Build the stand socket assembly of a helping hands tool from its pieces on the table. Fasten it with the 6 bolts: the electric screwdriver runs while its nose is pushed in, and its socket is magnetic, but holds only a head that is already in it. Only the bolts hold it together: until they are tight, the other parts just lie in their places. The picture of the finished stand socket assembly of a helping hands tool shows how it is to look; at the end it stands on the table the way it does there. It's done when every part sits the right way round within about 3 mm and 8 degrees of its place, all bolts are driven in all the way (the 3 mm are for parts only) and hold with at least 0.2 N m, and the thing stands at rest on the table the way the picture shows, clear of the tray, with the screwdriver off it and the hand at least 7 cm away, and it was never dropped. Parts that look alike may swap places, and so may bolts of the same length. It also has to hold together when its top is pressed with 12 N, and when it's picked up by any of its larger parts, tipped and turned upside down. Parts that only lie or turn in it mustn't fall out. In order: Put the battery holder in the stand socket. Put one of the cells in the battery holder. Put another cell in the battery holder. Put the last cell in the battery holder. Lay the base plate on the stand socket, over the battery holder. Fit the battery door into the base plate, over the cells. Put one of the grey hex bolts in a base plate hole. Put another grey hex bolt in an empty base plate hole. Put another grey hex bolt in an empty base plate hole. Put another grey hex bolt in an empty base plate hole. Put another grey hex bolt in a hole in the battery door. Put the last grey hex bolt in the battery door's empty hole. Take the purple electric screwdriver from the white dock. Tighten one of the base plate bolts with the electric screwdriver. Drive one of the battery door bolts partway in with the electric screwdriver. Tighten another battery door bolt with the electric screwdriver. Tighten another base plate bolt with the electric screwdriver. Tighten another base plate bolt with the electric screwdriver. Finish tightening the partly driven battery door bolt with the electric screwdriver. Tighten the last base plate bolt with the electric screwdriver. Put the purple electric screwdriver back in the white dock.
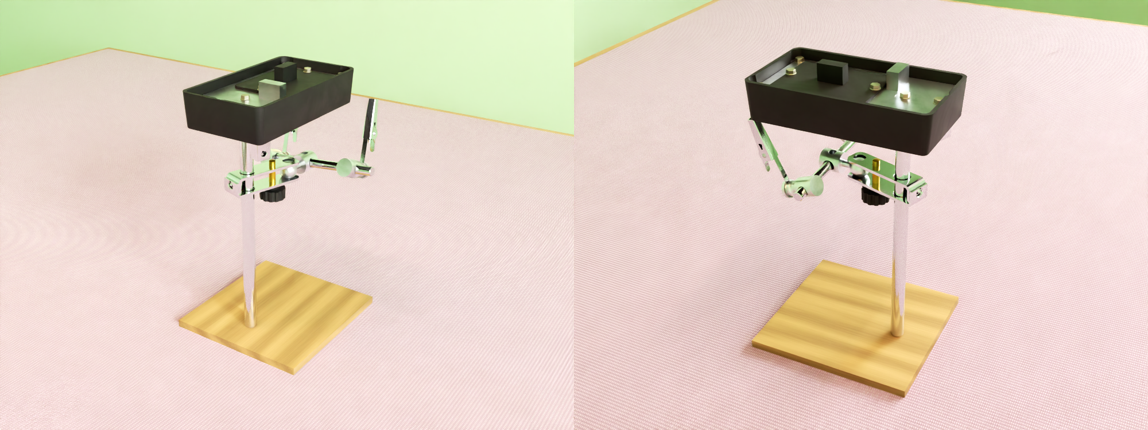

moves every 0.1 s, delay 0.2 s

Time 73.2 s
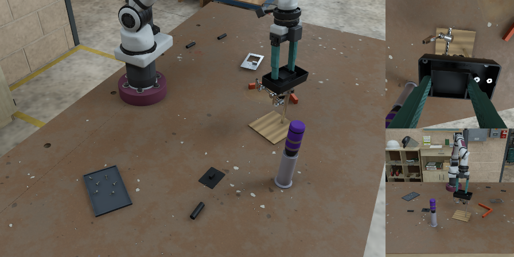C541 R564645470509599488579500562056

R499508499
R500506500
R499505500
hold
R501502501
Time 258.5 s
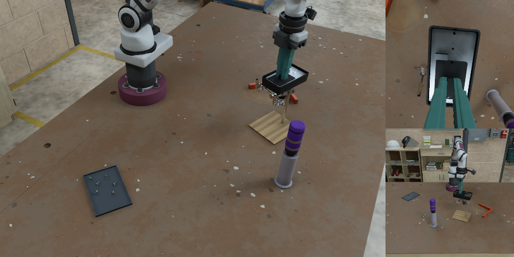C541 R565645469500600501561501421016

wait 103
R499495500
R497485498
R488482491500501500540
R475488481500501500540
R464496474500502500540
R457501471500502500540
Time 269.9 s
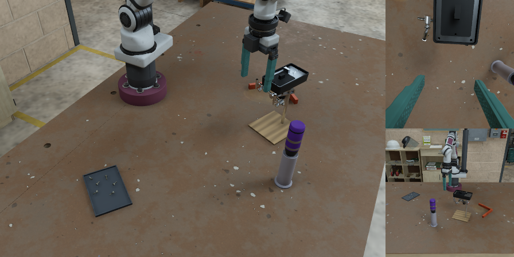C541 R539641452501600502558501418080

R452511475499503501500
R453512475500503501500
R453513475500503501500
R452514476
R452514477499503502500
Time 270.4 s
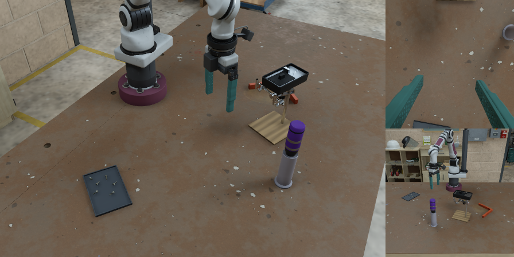C541 R515647439502600502554501416080

R453515477499503502500
R453516477499503501500
R453516478
R452515479500502501500
R452515478499503501500
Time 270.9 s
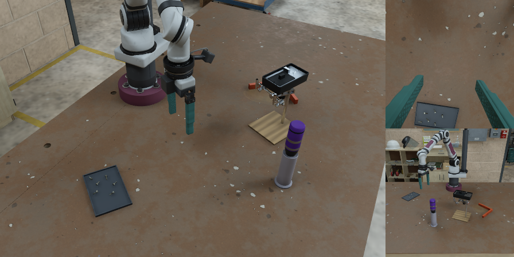C541 R490654426502600501550500413080

R452516478499503501500
R453516478499502501500
R452517480500502501500
R454516482499503502500
R457515484
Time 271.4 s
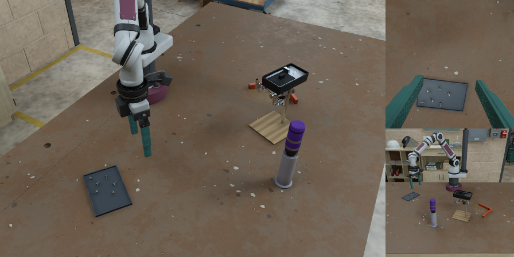C541 R466662415502600501546500411080

R463514486499502501500
R468513488
R475512491
R481511494
R488508496499501501500
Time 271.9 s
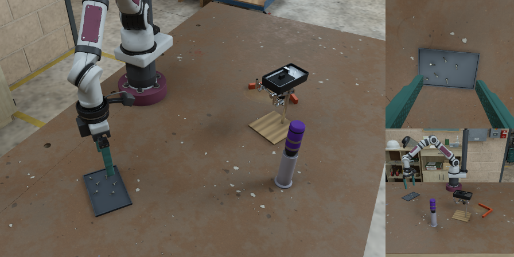C541 R446669408501600501543500410080

R495504498
R499501499
hold
hold
hold
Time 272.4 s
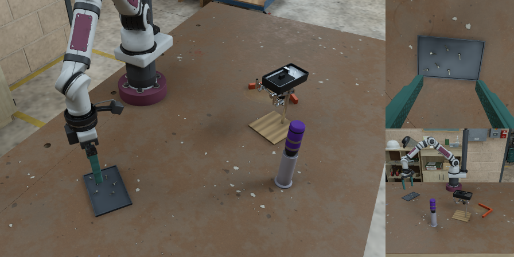C541 R442672406500600500543500409080

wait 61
R500504500500499500460
R500512500500496500460
R499520500500493500460
R499526501500492500460
R499527501500493500470
R500525501500494500500
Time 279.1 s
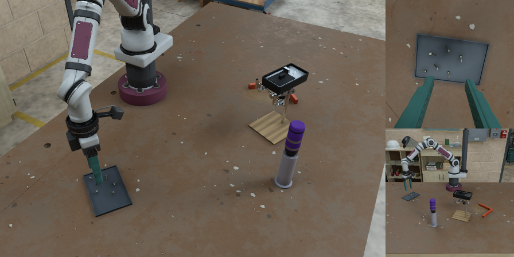C541 R441680407500600500550500413033

R500521500500496500500
R500517500
R500513500
hold
hold
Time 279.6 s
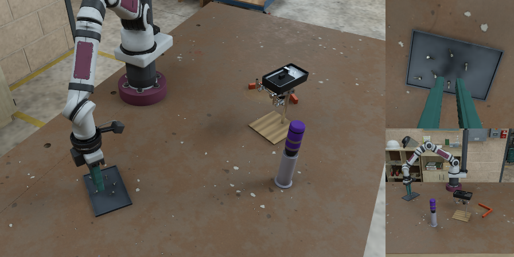C541 R441690407500600501555500416017

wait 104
R500500500500500500495
hold
hold
hold
R500501500
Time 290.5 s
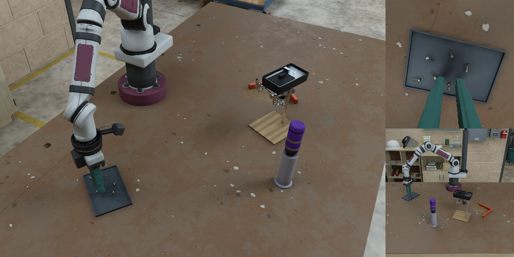C541 R441691407500600501555500416012

R499503500500501500500
R499506500500502500500
R500507500500502500500
R500507500500502500500
R500505500
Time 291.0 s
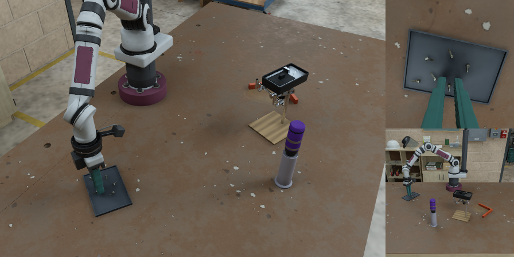C541 R441693407500600501553500415012

R500504500
hold
R500502500500500500495
hold
hold
R500502500500500500497
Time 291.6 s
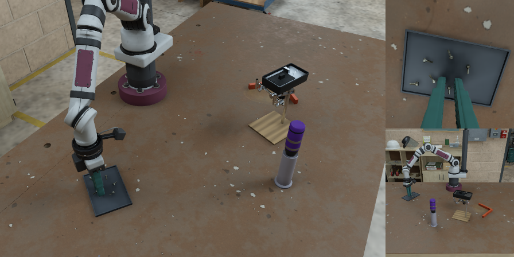C541 R441694407500600501552500415009

R500502500500500500497
hold
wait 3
R500502500500499500504
hold
hold
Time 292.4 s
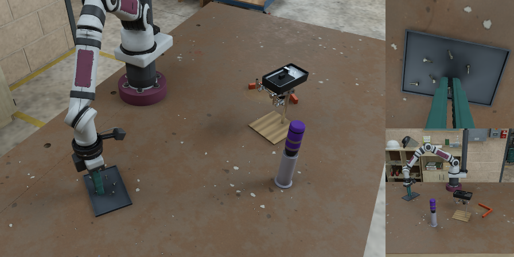C541 R441694407500600501552501415006

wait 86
R500501500
R501492500
R502480501499500500500
R509469504498501499500
R518463507497502498500
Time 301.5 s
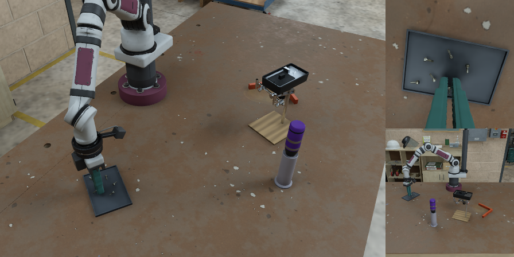C541 R441690407500600500552500415006

R527462512496504497500
R533463516495505496500
R537467519495505495500
R540470522495505494500
R542473523494505492500
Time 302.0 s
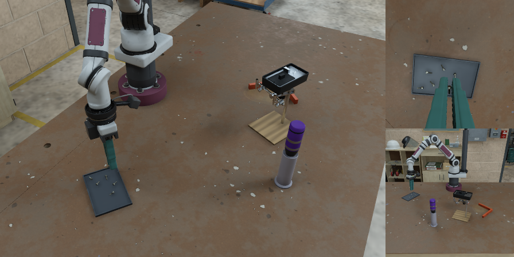C541 R456671413504599490546489412006

R543474523494506491500
R544475523495506490500
R545476524495506489500
R545477524495506487500
R546478525496506486500
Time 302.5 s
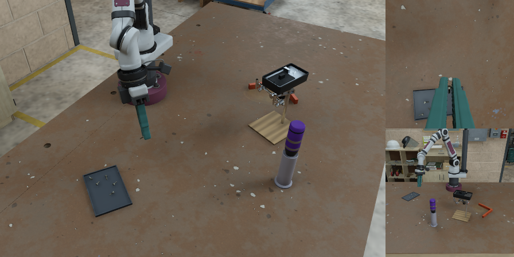C541 R478658426517596478534473410006

R546478525498506484500
R547477524499505483500
R548478523500505482500
R549481523501505481500
R550482524503504480500
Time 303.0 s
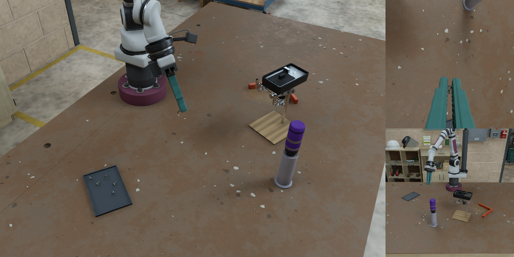C541 R502646438538587470515462409006

R551482523504504480500
R552483522505503481500
R551485523507502481500
R551486523508501481500
R552487523509501482500
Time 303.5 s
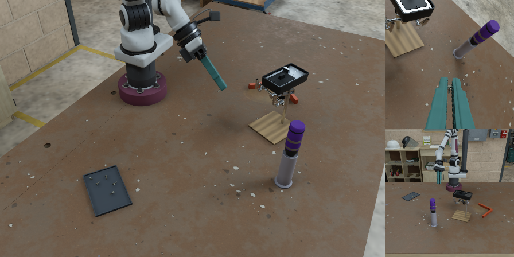C541 R531637451564571473494469405006

R552489523510500483500
R552490524511499483500
R551492525511499484500
R550494526511499486500
R546496526511498487500
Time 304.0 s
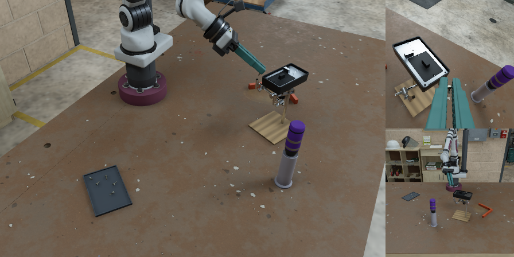C541 R557632464582555484487489401006

R542499525511498489500
R536503522510498491500
R529507519508498492500
R519511512
R509515506502499498500
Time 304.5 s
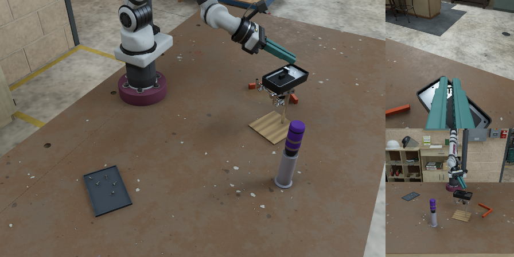C541 R575633474590544494490507401006

R503512502
hold
hold
hold
hold
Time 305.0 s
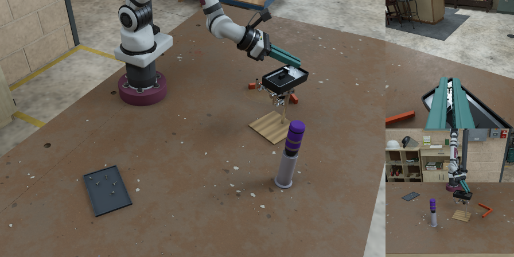C541 R577637476590542495491509401006

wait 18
R500501500
R500505502
R499508503
R499509502
R500508500
hold
R500502500
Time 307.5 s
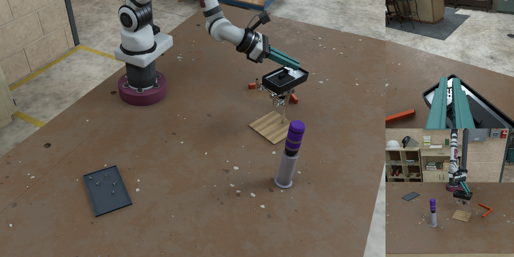C541 R577641476590542495491509401006

hold
R500502500
R500502500
hold
R500501500
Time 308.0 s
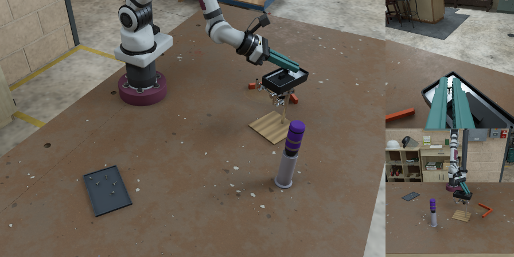C541 R577641476590542495491509401006

hold
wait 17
R500500500500500499514
R500500500500500499505
hold
hold
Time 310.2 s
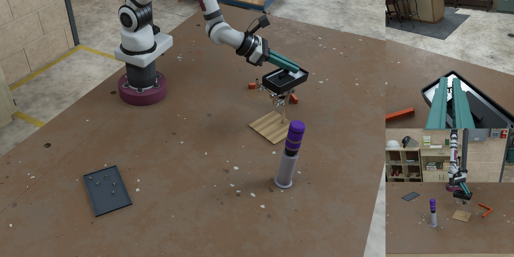C541 R577642476591542495491509401014

hold
hold
hold
hold
hold
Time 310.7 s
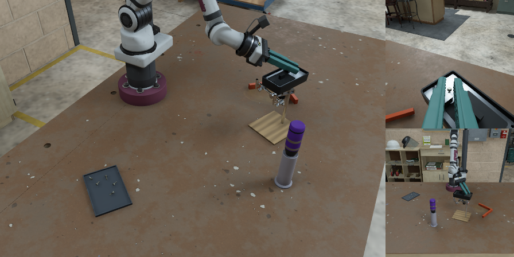C541 R577642476591542495491509401011

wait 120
R500499500
R499491499500500501500
R497481498499500501506
R486478490496501503500
R473481481492501507500
R462489474489501510500
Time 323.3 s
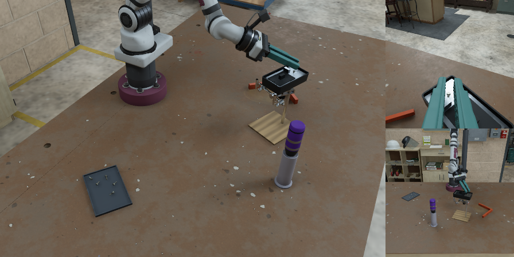C541 R574636475590544494490506401017

R456497471487501512500
R453504470487501514500
R452508470487500515500
R451511471488499516500
R451514472488499517500
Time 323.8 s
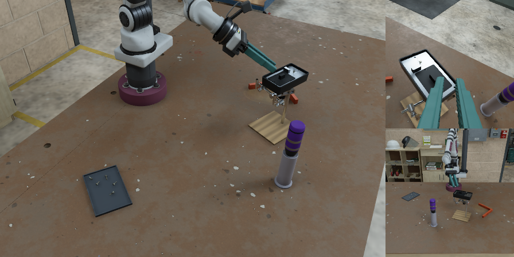C541 R552634461579559482491482402017

R451516473489498518500
R451518474490497519500
R451520475492497519500
R451521475493496519500
R452522475494495520500
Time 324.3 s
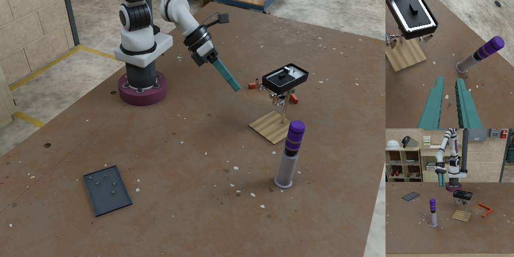C541 R527642447560576473504464407017

R452523475496494520500
R452525475498494519500
R453526476499494519500
R454526476501493518500
R455526475502492517500
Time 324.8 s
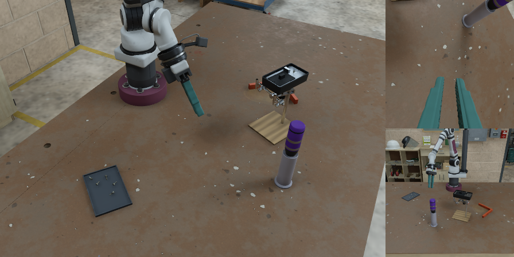C541 R502654434536589473527463411017

R455526475503492516500
R456525476504493514500
R456526476505493513500
R456527476506492512500
R456527477507492511500
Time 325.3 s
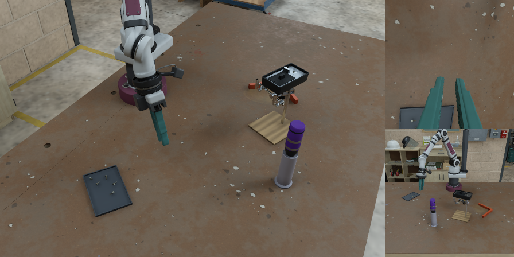C541 R480667421516597483547478415017

R457527478507493509500
R461527480506494507500
R465526483505494506500
R471524487504495505500
R478523490504497504500
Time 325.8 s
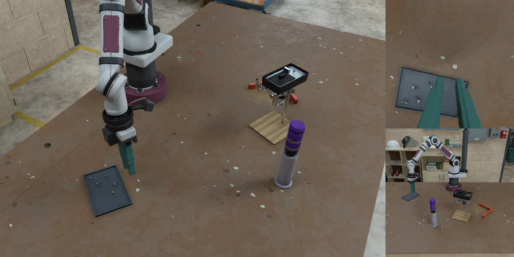C541 R459681410504600497560495420017

R486522494502498503500
R493520498
R498513500
R499505500500500500500
hold
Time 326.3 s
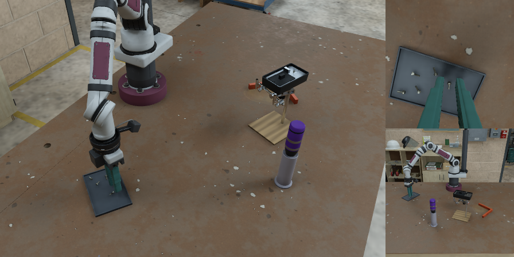C541 R452691407500600500563500422017

R500500500
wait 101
R500500500500500500495
hold
hold
hold
hold
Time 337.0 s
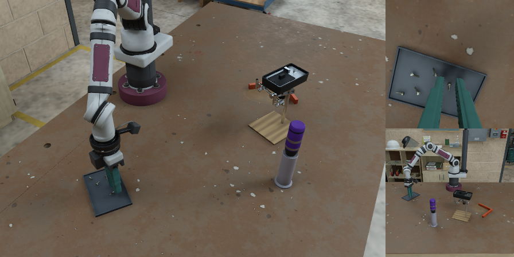C541 R452691407500600500563500422012

R500502500
R501505500500502500500
R501506499
R500506499500502500500
R500505500
R500504500
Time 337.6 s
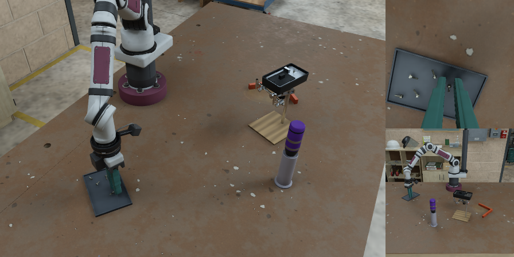C541 R452693406500600500561500421012

R500503500
hold
R500501500500500500496
hold
R500501500500500500496
R500501499500500500497
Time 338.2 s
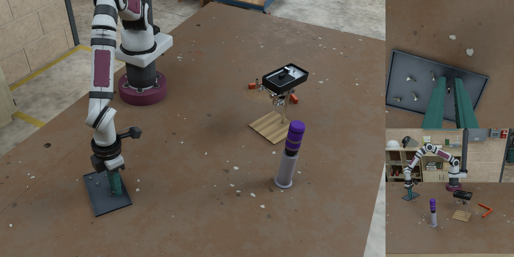C541 R452694406500600501560500420012

hold
hold
hold
hold
hold
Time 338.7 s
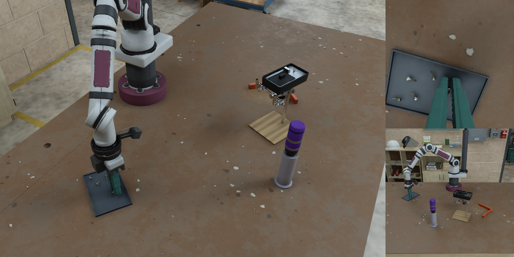C541 R452694406500600501560501420005

hold
R500501500500500500504
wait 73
R503493501500499499500
R508483503500499498500
R519477509502499495500
R533476515504499490500
R543476520506498487500
R547476523507498485500
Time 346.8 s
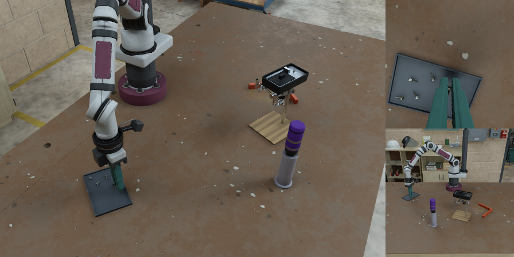C541 R458687409505600502561498421005

R549476526508497484500
R550477527508497484500
R550477527510497484500
R548476528511497483500
R547474528511497483500
